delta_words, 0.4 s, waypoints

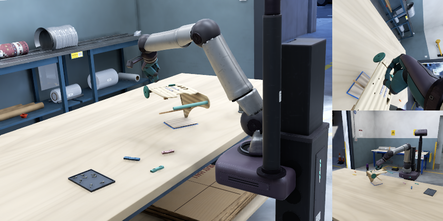R -71 414 1860, 40 90 19, -45 1 89, 0, tips 18 40 107, 20 51 108, 7 45 63, -10 43 56, -22 41 51. Base. Camera 622, -2 28 96, 100 6 0

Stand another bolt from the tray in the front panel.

R right 29 down 22 away 70 tipaway 1 cw 13 tipright 3t501516490i503484487m500500501r500500500l501500501 B500500500
